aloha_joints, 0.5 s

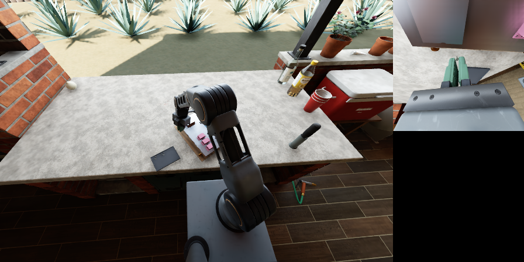R joints -23 44 90 12 52 58, 505 222 74, -14 12 -98, -67 -74 1, 6. Torso joints 458. Base. Head -4 54. Camera 13 161 716, 59 -4 -81, -7 -100 0
[-0.405, 0.762, 1.566, 0.204, 0.901, 1.007, 0.06, 0.458, 0.000, 0.000, 0.000, -0.069, 0.943]

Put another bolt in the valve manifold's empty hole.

[-0.431, 0.810, 1.499, -0.042, 0.827, 1.470, 0.00, 0.458, 0.000, 0.000, 0.000, -0.071, 0.943]
